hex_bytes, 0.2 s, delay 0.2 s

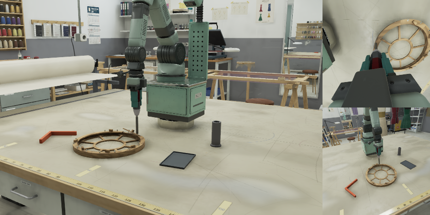R -113 299 1435, 0 100 0, -34 0 -94, 32. Camera 465, 0 22 98, 100 0 0

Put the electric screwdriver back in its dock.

800800800800800800FD6
